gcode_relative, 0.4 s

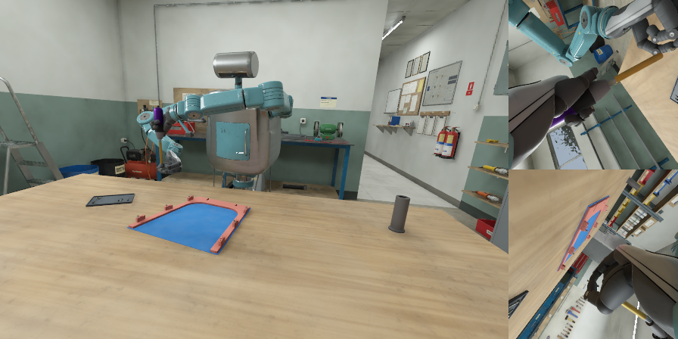R 517 -120 104, 98 -1 -19, 1 100 0, 0, tips 17 40 106, 19 52 108, 7 45 63. L 548 -156 275, 66 -66 -36, 72 69 4, 0, tips 65 -96 79, 21 -29 74, 5 -27 62. Base. Camera 1187 598 353, -89 -40 -24, -42 91 4

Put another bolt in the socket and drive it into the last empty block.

T2 G91 G1 X-0.6 Y-1.2 Z-7.2 A0.0 B0.0 C0.0 S0.5
